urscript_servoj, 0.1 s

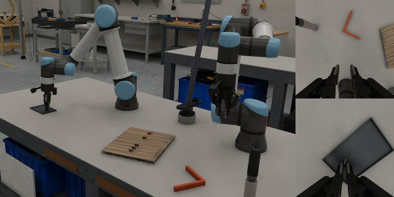R joints -50 15 127 145 89 -8, 461 -691 29, 4 -4 -100, -68 -74 0, 6. L joints -25 -25 120 96 90 -25, 399 432 271, 1 1 -100, 0 -100 -1, 28. Camera 1555 1042 698, -72 -62 -29, -66 75 3
servoj([-0.8743, 0.2674, 2.2118, 2.5301, 1.5590, -0.1328]) # right
rq_move(237) # right
servoj([-0.4316, -0.4337, 2.1006, 1.6703, 1.5731, -0.4323]) # left
rq_move(172) # left

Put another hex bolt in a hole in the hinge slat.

servoj([-0.8743, 0.2722, 2.2139, 2.5373, 1.5601, -0.1356]) # right
